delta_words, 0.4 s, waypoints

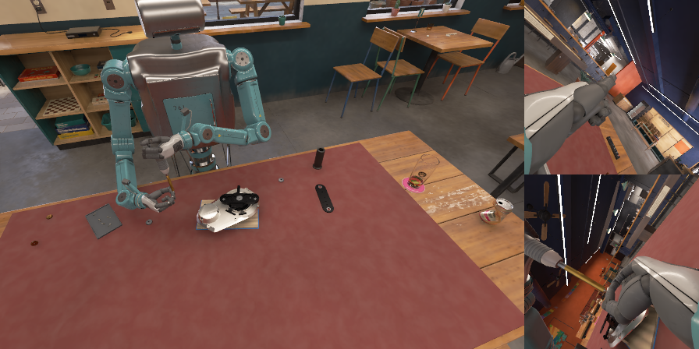R -320 699 598, 87 -28 41, 43 1 -90, 0, tips 19 41 106, 19 53 108, 7 45 63. L -387 482 593, -99 -9 -13, -14 4 99, 0, tips 65 -95 79, 22 -40 74, 5 -39 73. Base. Camera 850, 0 71 70, 100 -1 0

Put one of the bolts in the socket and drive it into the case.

R left 1 down 1 tipaway 0 open 1t500505497i501495497m500500501 L up 1 tipaway 0t499499500i500499495m500499494
